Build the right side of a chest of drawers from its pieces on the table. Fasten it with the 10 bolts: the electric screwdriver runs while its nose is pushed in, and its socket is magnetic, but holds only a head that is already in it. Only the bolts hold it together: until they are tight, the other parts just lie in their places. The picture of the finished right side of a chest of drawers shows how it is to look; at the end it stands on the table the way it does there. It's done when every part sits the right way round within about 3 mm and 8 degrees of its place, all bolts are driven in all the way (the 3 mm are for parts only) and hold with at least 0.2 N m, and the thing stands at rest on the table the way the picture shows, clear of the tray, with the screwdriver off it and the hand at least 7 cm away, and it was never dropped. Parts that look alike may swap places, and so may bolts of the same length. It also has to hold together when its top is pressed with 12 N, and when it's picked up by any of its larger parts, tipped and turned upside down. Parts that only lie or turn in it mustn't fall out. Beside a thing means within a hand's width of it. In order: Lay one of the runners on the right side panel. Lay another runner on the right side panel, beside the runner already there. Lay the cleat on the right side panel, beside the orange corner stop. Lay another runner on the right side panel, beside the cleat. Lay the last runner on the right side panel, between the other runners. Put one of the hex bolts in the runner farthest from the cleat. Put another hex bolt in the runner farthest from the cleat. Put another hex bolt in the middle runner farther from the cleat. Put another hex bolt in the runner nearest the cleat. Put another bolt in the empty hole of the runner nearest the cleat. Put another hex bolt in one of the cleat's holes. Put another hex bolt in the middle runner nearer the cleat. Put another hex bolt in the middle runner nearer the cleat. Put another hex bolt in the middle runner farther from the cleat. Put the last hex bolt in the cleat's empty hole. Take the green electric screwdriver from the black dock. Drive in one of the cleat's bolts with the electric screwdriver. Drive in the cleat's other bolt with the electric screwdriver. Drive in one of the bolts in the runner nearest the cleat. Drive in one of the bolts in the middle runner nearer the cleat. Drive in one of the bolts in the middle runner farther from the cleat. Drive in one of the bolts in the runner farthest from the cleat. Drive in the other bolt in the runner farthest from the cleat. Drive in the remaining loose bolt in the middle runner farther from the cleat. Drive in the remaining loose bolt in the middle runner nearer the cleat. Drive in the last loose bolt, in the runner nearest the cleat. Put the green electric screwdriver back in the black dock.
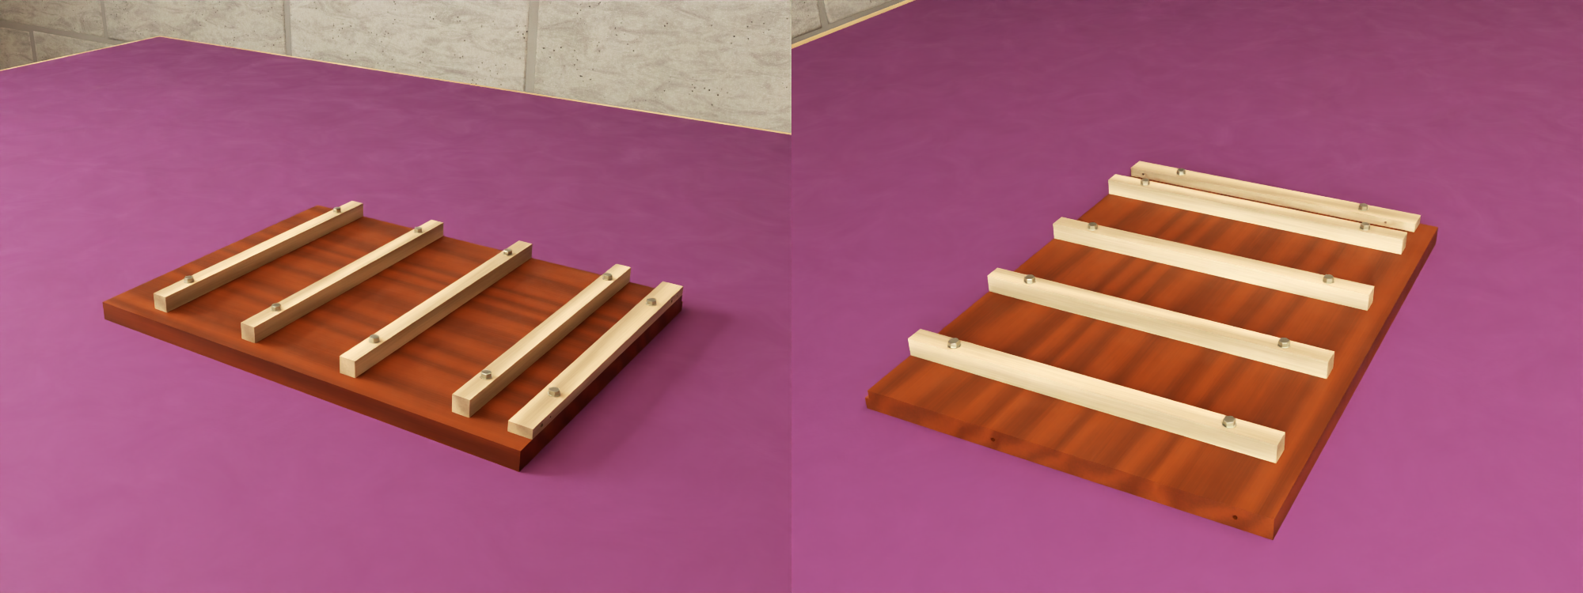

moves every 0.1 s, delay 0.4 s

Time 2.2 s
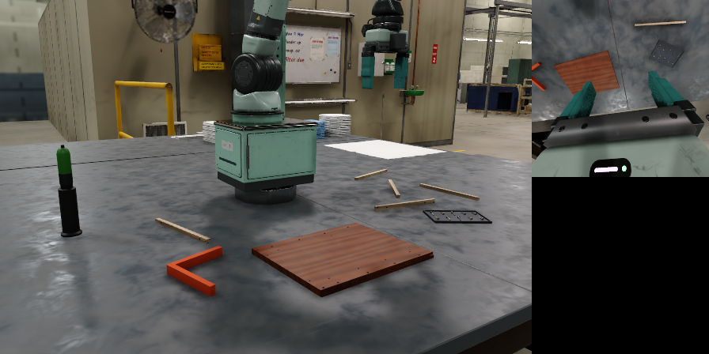C513 R572506519500600500587500549094e515409564

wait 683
R501503503500501500500
R503506508500502500500
R507513517500503500500
R511521526500505500460
R514527534500507500460
R515530537500508500460
R516531538500509500460
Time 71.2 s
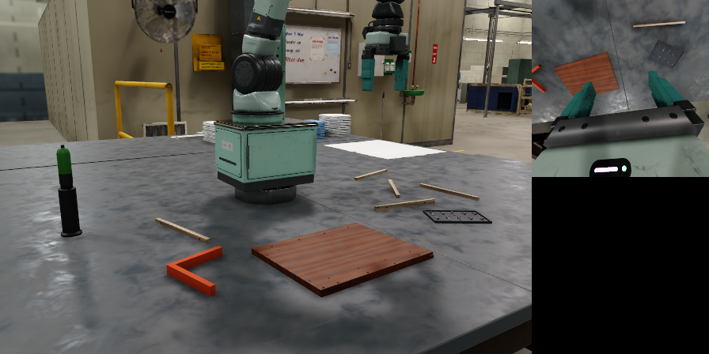C513 R573509522500600500588500547094e516410564

R517532538500508500460
R518533538500508500467
R516532536500508499500
R516532537500509499500
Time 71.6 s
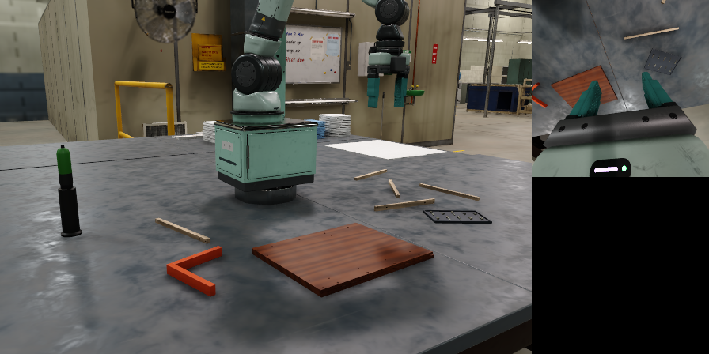C513 R580521538499600500593501536058e523411565

R516531537501509500500
R516532539501508500500
R515532538500508499500
R515533538500508499500
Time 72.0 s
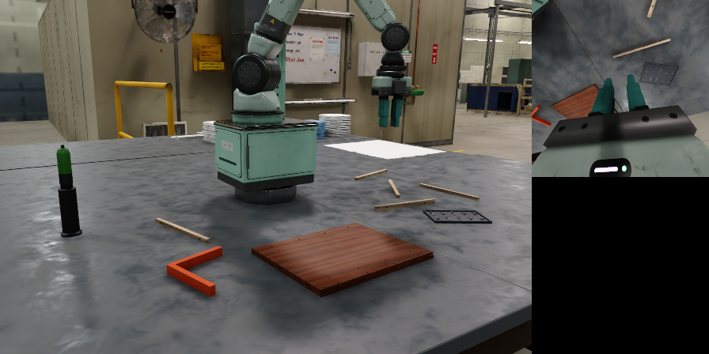C513 R587536554500600500597501524025e535416567

R516532535500508500500
R516532536500508500500
R514534537500508500500
R514534537500508499500
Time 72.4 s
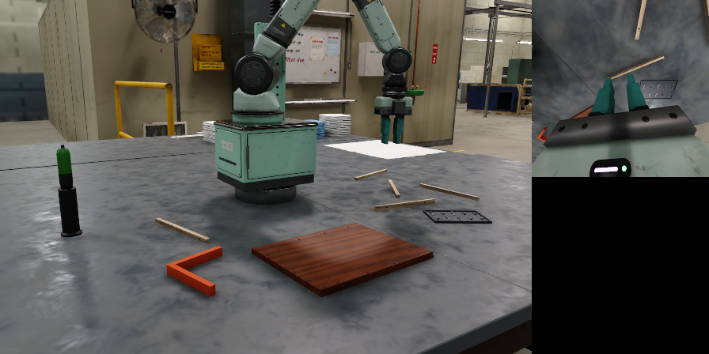C513 R594550571500600500599500511025e549424574

R514533535500508499500
R514534534500507500500
R515535534500507500500
R513532529500507499500
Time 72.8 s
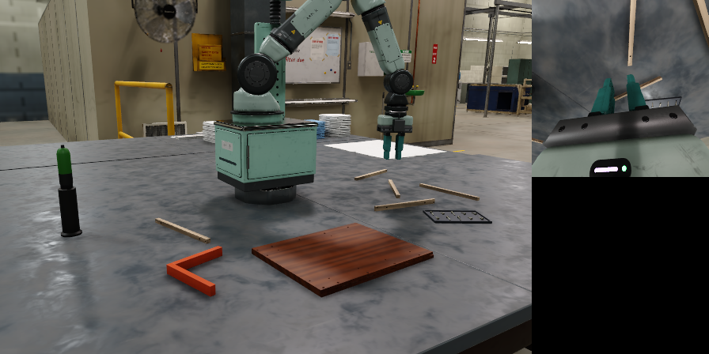C513 R600565586499600500600501499025e561435585

R509528524501506499500
R506522516
R504516510500501500500
R502509505500501500500
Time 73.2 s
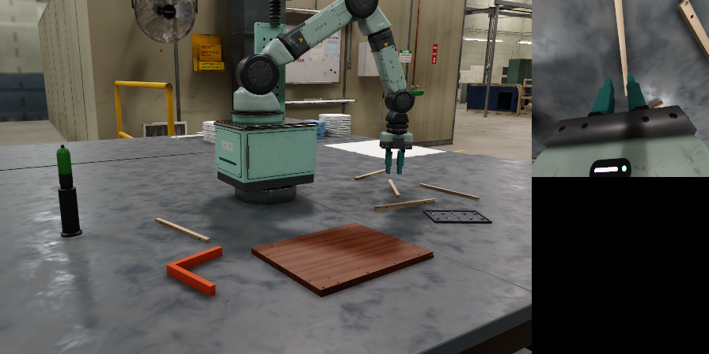C513 R606580601499600499599501488025e570448597

hold
hold
hold
hold
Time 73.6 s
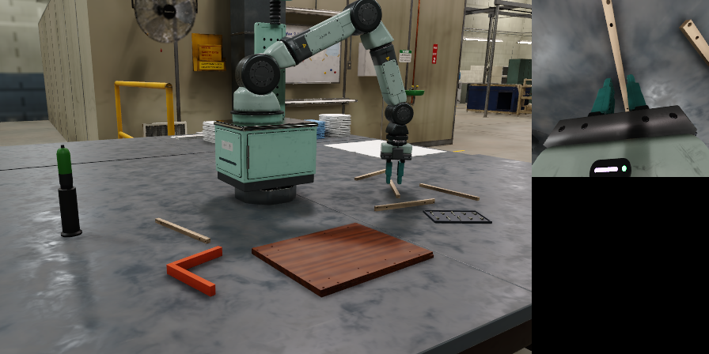C513 R608587606499600500599501485025e573455601

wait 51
R500501500
R500506501500500499500
R500510501
R500510501
R500507501
R498504500
